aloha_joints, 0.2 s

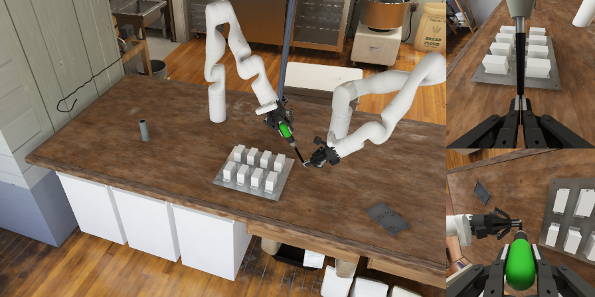R joints 32 27 -11 86 -24 51 -24, 418 127 269, -4 49 -87, 7 -87 -50, 34. L joints -60 55 -55 122 -11 31 112, 408 243 112, 6 -75 -66, -100 -8 0, 2. Camera 1689 368 1190, -72 -30 -62, -36 93 -3
[-1.048, 0.955, -0.953, 2.132, -0.198, 0.546, 1.949, 0.02, 0.563, 0.479, -0.190, 1.503, -0.421, 0.887, -0.414, 0.40]

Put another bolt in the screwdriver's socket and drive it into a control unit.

[-1.049, 0.955, -0.955, 2.132, -0.198, 0.546, 1.949, 0.00, 0.584, 0.480, -0.163, 1.495, -0.428, 0.898, -0.513, 0.29]
